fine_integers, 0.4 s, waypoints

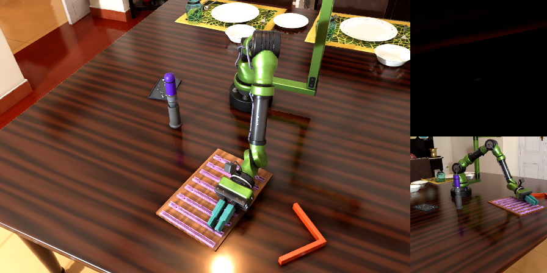R 598 104 32, 93 -19 -33, 20 98 0, 14. Camera 1064 321 819, -66 -33 -68, -41 91 -4
59786,10371,3188,1890,18994,-1329,1381

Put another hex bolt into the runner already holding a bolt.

59819,10377,4017,1885,18988,-1338,2479
